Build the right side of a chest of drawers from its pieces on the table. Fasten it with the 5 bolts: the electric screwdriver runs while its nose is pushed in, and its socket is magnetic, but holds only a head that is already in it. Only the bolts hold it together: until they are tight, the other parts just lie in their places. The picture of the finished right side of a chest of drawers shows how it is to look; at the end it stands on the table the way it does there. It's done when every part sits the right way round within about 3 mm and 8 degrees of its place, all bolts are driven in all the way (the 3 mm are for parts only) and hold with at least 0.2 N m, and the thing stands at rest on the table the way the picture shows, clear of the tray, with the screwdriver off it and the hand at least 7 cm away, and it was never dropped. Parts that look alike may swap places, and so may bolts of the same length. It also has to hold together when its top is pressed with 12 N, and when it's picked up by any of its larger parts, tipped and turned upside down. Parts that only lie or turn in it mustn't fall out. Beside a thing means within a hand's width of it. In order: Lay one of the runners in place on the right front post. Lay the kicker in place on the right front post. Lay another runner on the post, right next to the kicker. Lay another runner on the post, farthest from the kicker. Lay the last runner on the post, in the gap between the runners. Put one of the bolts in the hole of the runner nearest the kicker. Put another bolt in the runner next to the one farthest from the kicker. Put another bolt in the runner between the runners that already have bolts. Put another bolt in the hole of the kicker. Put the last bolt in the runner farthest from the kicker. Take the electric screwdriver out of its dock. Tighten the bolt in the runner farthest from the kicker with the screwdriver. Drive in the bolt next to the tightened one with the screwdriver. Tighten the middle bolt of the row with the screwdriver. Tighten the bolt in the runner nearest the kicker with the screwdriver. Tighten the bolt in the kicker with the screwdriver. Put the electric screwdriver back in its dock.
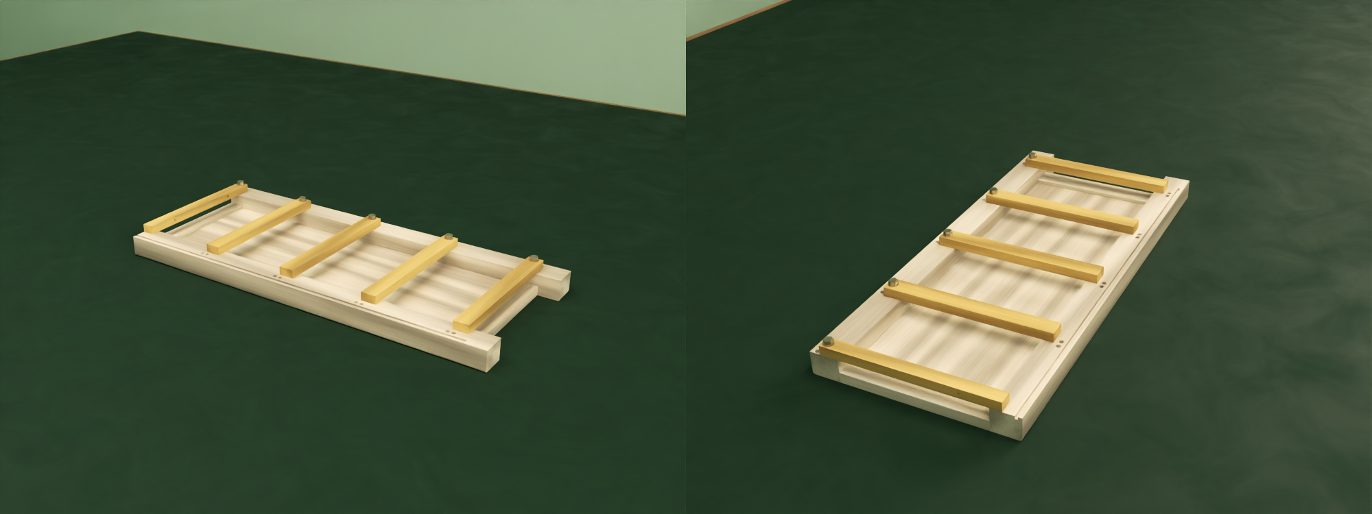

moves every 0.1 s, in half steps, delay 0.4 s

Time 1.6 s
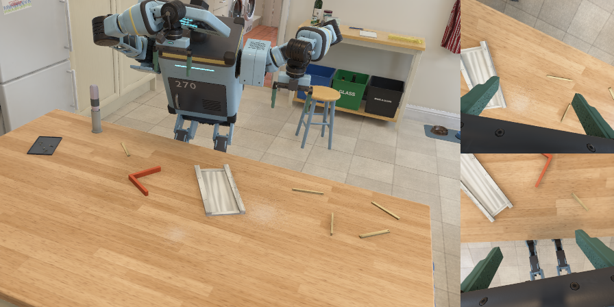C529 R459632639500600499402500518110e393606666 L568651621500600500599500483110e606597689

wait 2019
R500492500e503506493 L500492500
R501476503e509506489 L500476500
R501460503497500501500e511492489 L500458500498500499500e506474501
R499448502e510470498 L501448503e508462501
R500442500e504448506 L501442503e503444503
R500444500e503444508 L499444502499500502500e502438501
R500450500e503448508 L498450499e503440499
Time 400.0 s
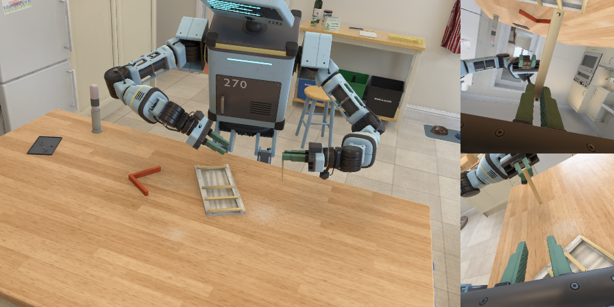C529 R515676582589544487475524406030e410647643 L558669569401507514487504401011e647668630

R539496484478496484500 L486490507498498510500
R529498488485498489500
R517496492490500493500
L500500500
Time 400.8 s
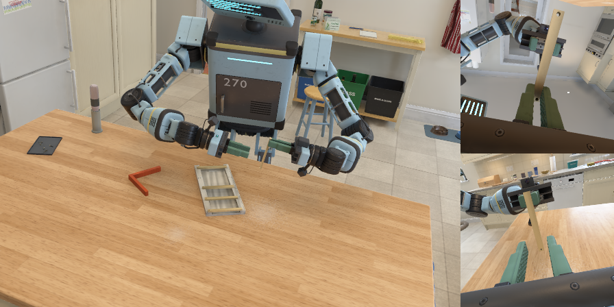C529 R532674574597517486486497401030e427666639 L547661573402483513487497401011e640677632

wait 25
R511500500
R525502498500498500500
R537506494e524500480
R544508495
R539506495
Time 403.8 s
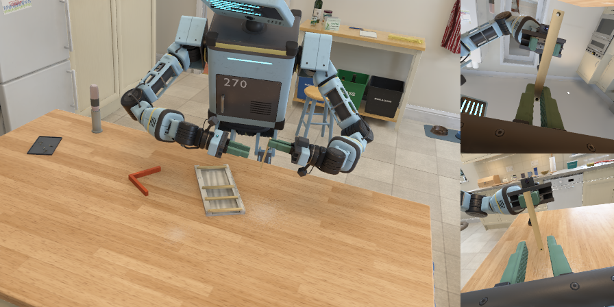C529 R532674574597517486486497401030e427666639 L547661573402483513487497401011e640677632

R530504495
R521504496
R516504498
R512502498
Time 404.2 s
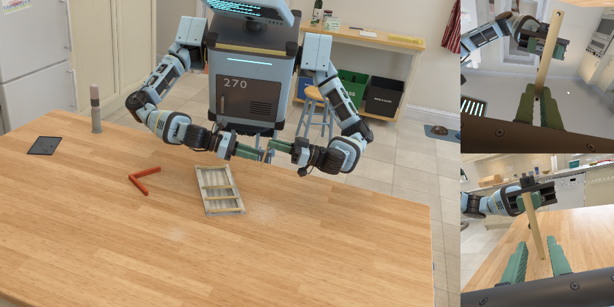C529 R541675574598517487487497401030e431666635 L547661573402483513487497401011e640678632

R507502499
R504500500
hold
hold
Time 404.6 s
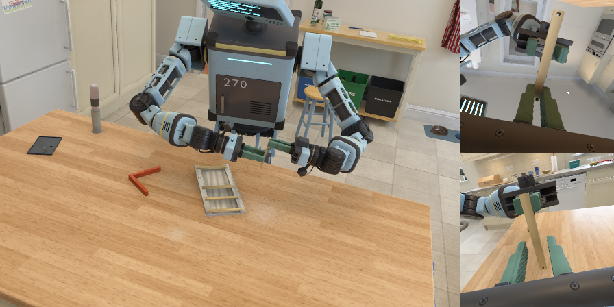C529 R545676573598517487487497401030e436667633 L547661573402483513487497401011e640678632

R500500500500500500470
hold
hold
hold
hold
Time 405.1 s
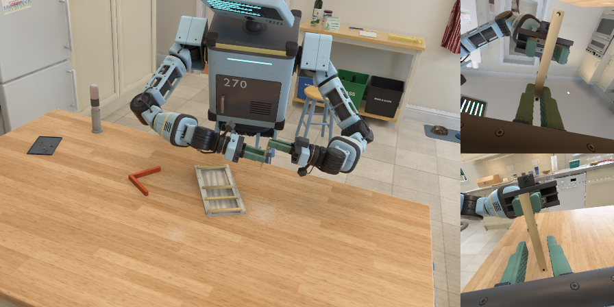C529 R546676573598517487487497401030e436667633 L547661573402483513487497401011e640678632

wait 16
L500500500500500500519
hold
hold
hold
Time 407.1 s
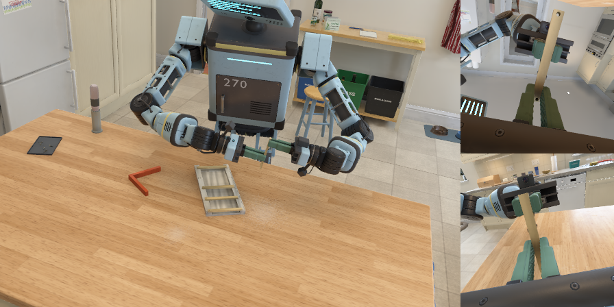C529 R546676573598517487487497401011e436667633 L547661573402483513487497401011e640678632

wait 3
L513504499
L534508497499500497500
R490504504498500504500 L556512496498500488500e522494514
R476508510498500510500 L572518500498502480500
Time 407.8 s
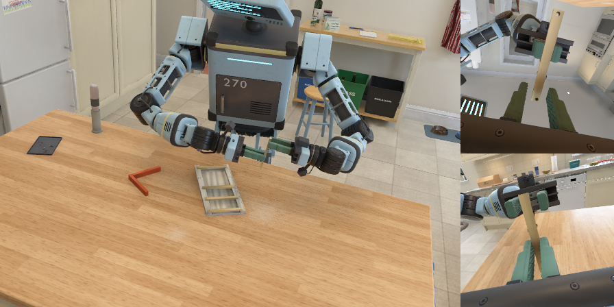C529 R546676573598517487487497401011e436667633 L547661573402483513487497401030e640678632

R469514517498498519500 L573520503497500472500
R468522523499498528500e458442491 L563518505494500467500
R467528527499498534500 L554518510495500465500
R465530526498496536500 L550518510496500464500
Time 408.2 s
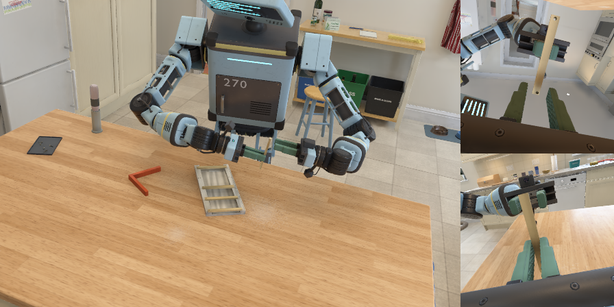C529 R545676573597518487487497401011e436667633 L554663573402487513487497401030e643677634

R464532528498496536500 L548518510496500464500
R466530529500496537500 L549516508493500465500
R467530527500494537500 L549516508493502465500
R465532526500494537500e492448488 L551516507496502464500e530450506
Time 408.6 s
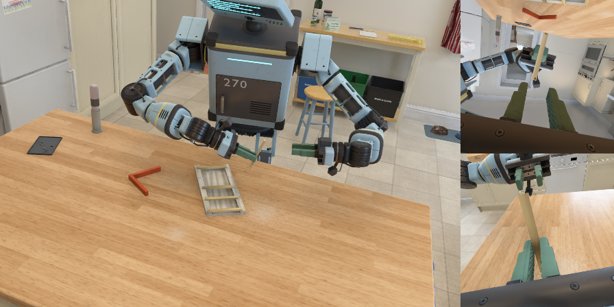C529 R538681578592536487489493401011e427656632 L569667574401511513486497401030e654668637

R464532528500496535500 L549516508496500464500
R463530530500494537500 L551514509495500465500
R463530530500494537500 L553514509495500465500
R466530529500494535500 L551514509494500463500
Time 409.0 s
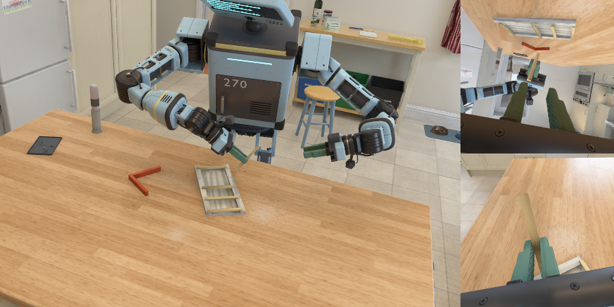C529 R530688585577563490496489401011e422641629 L581671576410541513485497401030e663655639

R464530528502492536500 L551514509494500463500
R462528527502492536500e514470487 L553512507495500465500
R461528529502494536500 L555514508496500464500
R463528530502492536500 L555514508496500464500
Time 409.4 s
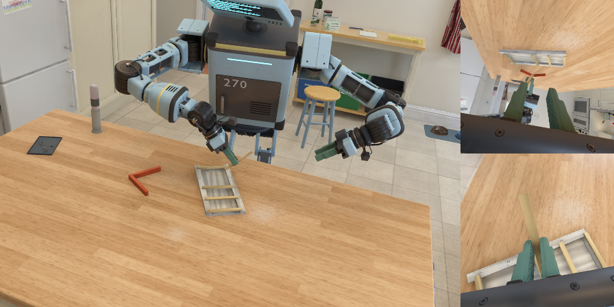C529 R521695591558581492503488401011e422634627 L592674578424564510485498401030e668646642

R461530529502492536500 L553512509495500465500
R462530527502492536500 L549510508496500468500
R465536526503494534500 L537508505498500475500
R470542524505494530500 L527506503497500481500
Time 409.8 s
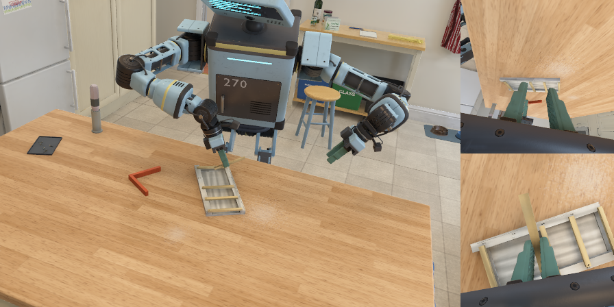C529 R514701596538592495510490401011e424629625 L603677580442581508484498401030e670641643

R477544518504496521500e526506485 L514502502
R485540511501498513500 L504500502
R491530505499498506500 L500500500
R497522503501498503500
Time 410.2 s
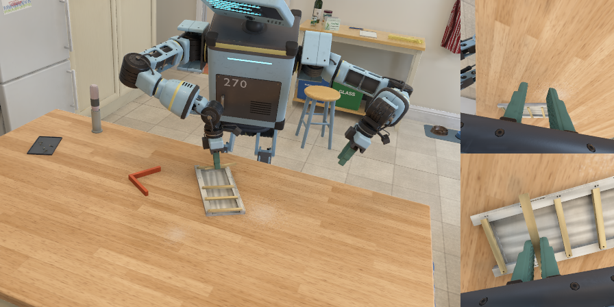C529 R506708603512599498517496402011e429627622 L613679582462592505484499401030e672638645

R499516502
R500510500
R500506500
hold
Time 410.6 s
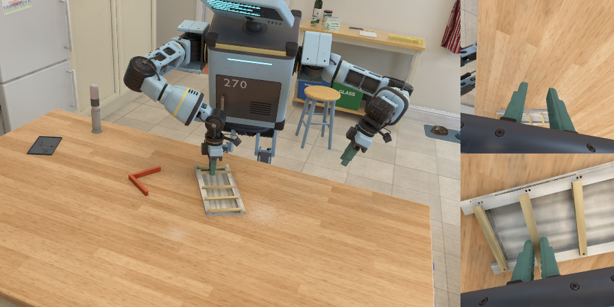C529 R502717606500600500520500402011e434630620 L615680582466594504484499401030e672637646

hold
hold
hold
hold
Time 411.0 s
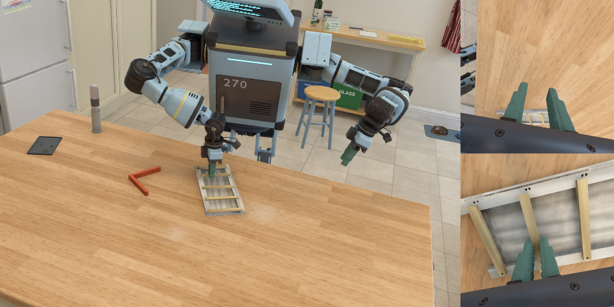C529 R502719606500600500521500402011e434631620 L615680582466594505484499401030e672637646

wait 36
R500504500
R500508500499500502500
R500508500
R500506500
R500506500
R500506500
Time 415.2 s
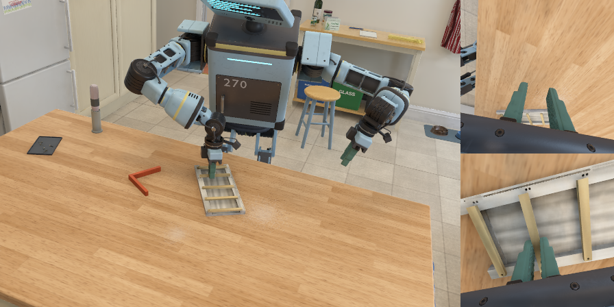C529 R502720606500600500521500402011e434631620 L615680582466594505484499401030e672637646

hold
R500504500
hold
hold
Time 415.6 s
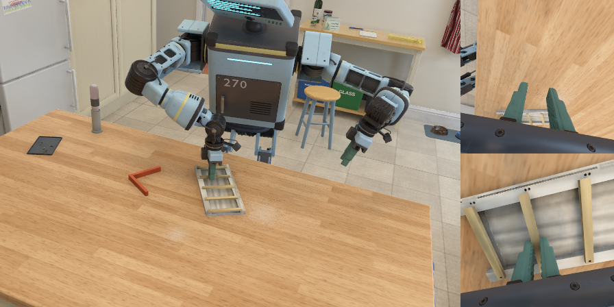C529 R502721606499600500521500402011e435632619 L615680582466594505484499401030e672637646

L500500500
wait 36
R500504500500500500519
hold
hold
hold
hold
hold
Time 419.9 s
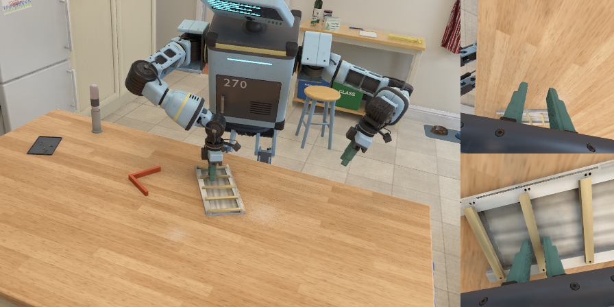C529 R502721606499600500521500402026e435632619 L615680582466594505484499401030e672637646

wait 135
R500490500
R500476500
R500460500
R500448500
R500450500
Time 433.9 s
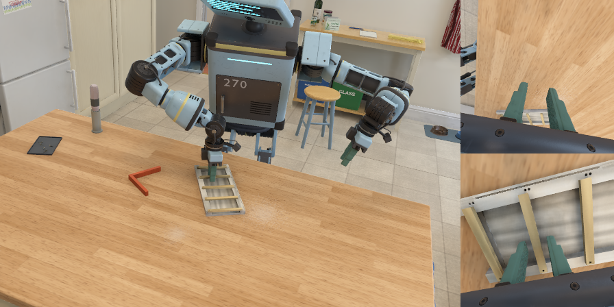C529 R502721606499600500521500402030e435632619 L615680582466594505484499401030e672637646

R500462500e497472501
R500478500
hold
hold
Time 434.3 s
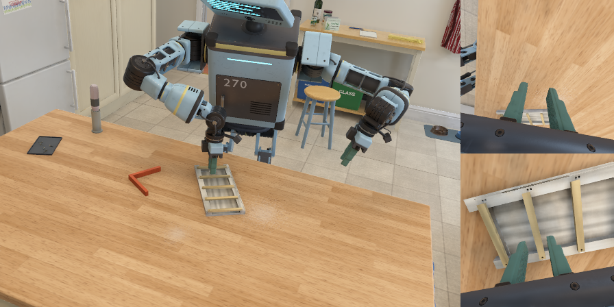C529 R502712605499600499521499402030e433628620 L615680582466594505484499401030e672637646

R500500500
hold
hold
hold
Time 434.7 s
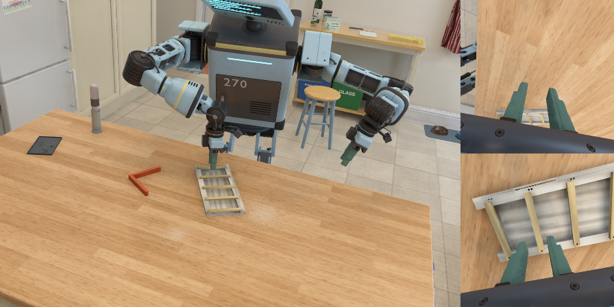C529 R502708606499600500521500402030e433624620 L615680582466594505484499401030e672637646

hold
B500498501
B499494503
B498489506
B497485508
B497480510
B496476512
B496473515
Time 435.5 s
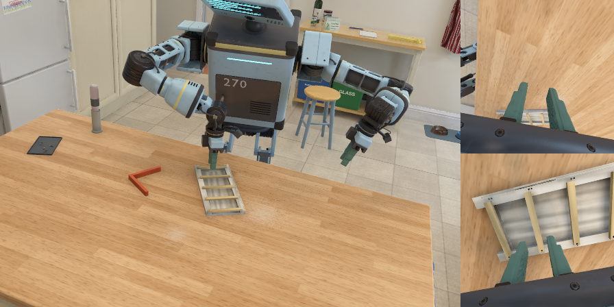C529 R502708606499600500521500402030e432624620 L615680582466594504484499401030e671637646

B496470516
B495467517
B494465518
B494464519
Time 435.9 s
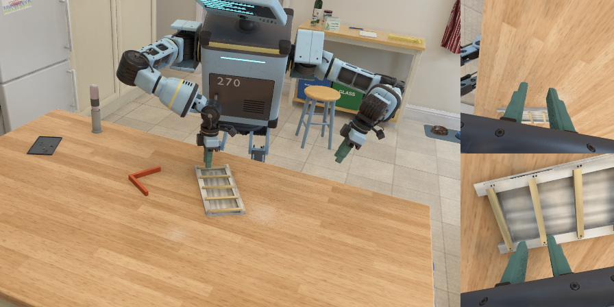C529 R496708607499600500524500403030e426624619 L610680587466594503487499401030e665637653

B495464519
B495464519
B495464519
B495465519
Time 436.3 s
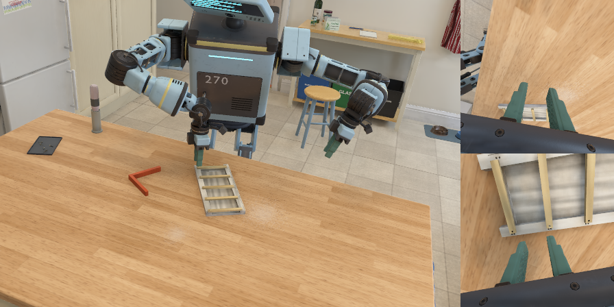C529 R487708609499600500529500404030e417624618 L602680595466594502493499400030e653637664

B495467518
B495470516
B495473514
B496476513
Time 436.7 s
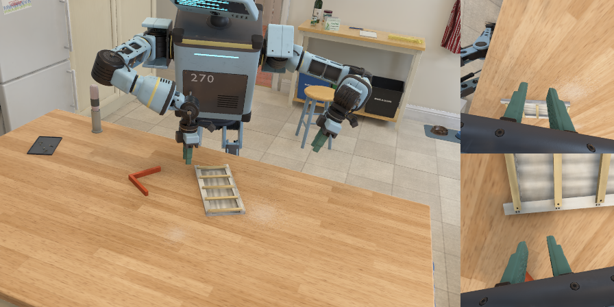C529 R477708611499600499535500406030e406624615 L592680604466594499499499400030e639637675

B497480511
B498484508
B498488506
B499493504
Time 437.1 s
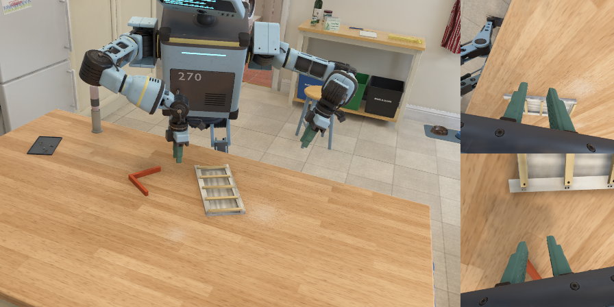C529 R467708612500600499540500408030e396624612 L582680612466594498504499400030e624637686

hold
hold
hold
hold
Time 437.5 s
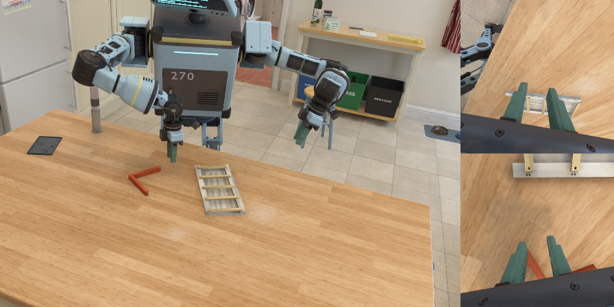C529 R463708612500600499542500409030e392624611 L578680614466594497506499400030e620637689

hold
R500500500
hold
hold
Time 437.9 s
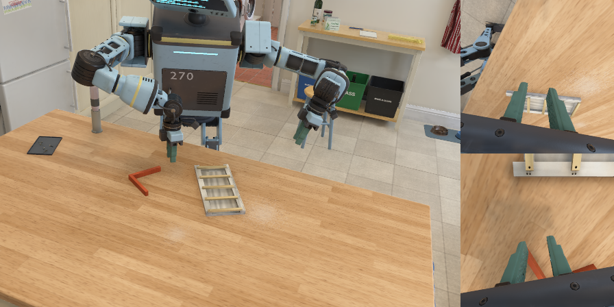C529 R463708612499600499542500409030e392624611 L578680615466594497507499400030e619637689

hold
hold
hold
hold
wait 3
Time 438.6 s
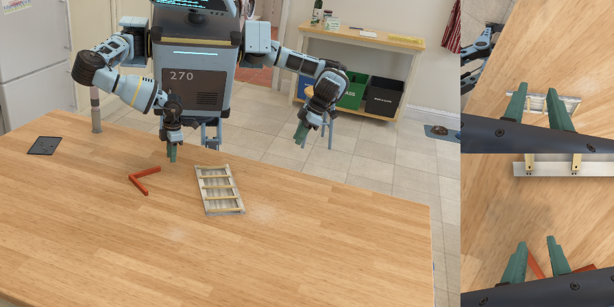C529 R463708612500600499542500409030e392624611 L578680615466594497507499400030e619637690

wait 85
R488500503502504501500
R471502507506512502500
R449502513510520502500
R432502517512526503487
R420502518513528505500
R418502519514530508500e433494530
R418502519514532508500
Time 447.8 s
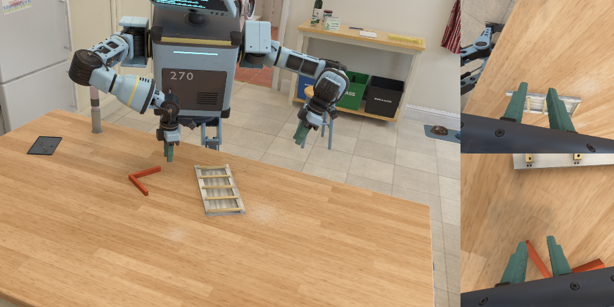C529 R459708613499600502536503407030e389624611 L578680615466594497507499400030e619637690

R415500520514532508500
R415500520513532510500
R416500519512532512500e443492541
R416500519514530513500
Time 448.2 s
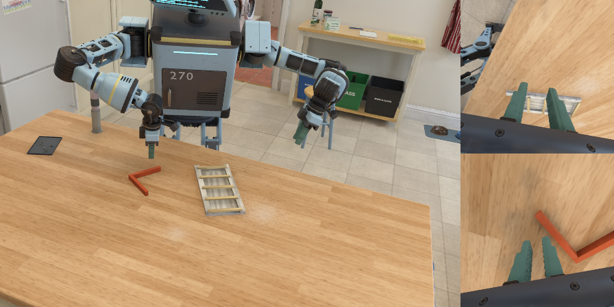C529 R439708618496599514511514402017e371624619 L578680615466594497507499400030e619637690

R418500519514530513500
R416500519512530514500
R413502520513530514500
R416502519513530516500e461496546
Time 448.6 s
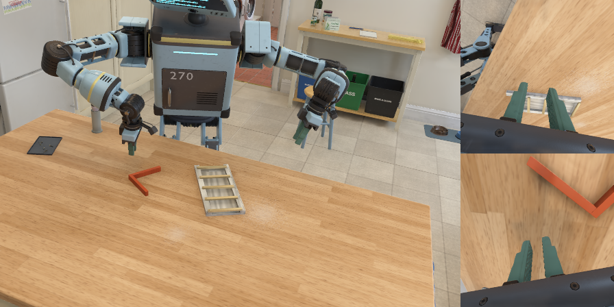C529 R422708621493597524489523403017e360623626 L578680615466594497507499400030e619637690

R416500519513530516500
R416498519511528515500
R416500519512528518500e468512549
R414498518511528520500
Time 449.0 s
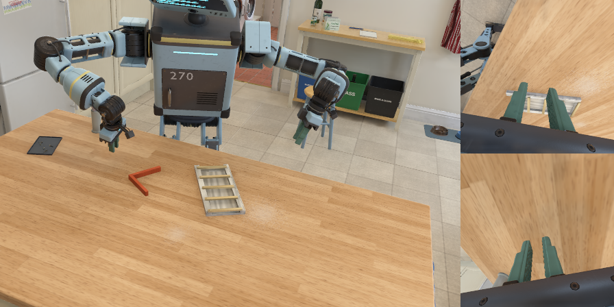C529 R404709626491593535464530412017e349623638 L578680615466594497507499400030e619637690

R416500519511526520500
R416500519510528522500
R416498519510528522500
R416498519510526522500
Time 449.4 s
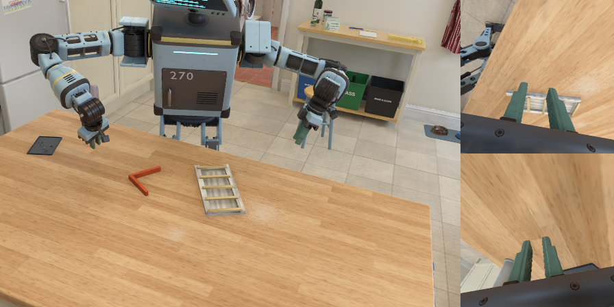C529 R385708630488588546442531425017e341624649 L578680615466594497507499400030e619637690

R415500520510524522500
R415500520510524524500
R416498519511524524500
R417502517511522524500
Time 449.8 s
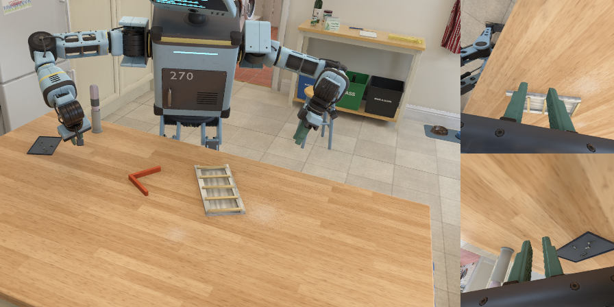C529 R366708634486582555423526442017e336625658 L578680615466594497507499400030e619637690

R416510519509522525500
R428526517507520525500
R437542515507516520500
R459544509505510513500
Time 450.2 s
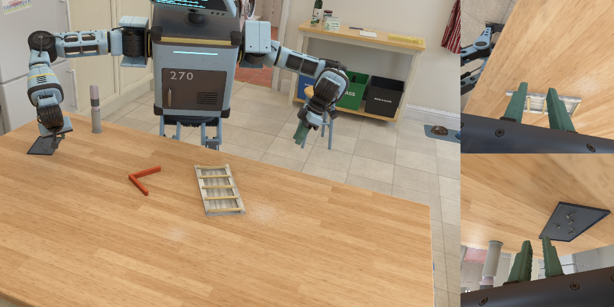C529 R347708638483574565410515459017e334626664 L578680615466594497507499400030e619637690

R482538501501504507500
R496524500
R500508500
hold
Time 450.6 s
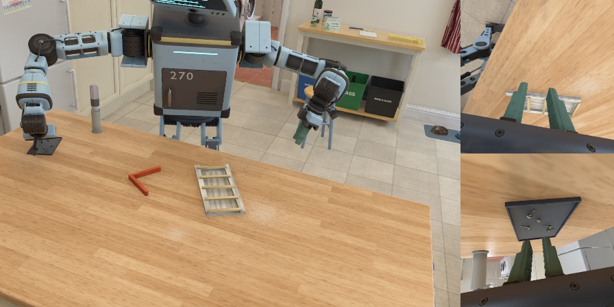C529 R332714642481567572404502473017e335628662 L578680615466594497507499400030e619637690

hold
hold
hold
hold
hold
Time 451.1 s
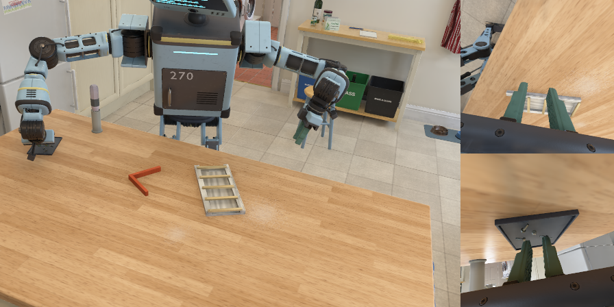C529 R331719642481567572403500474017e336630659 L578680615466594497507499400030e619637690

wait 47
R500502500
R500504500500502500500
R502508501
R502510501500502500500
R500510500
R500510500
R500510500
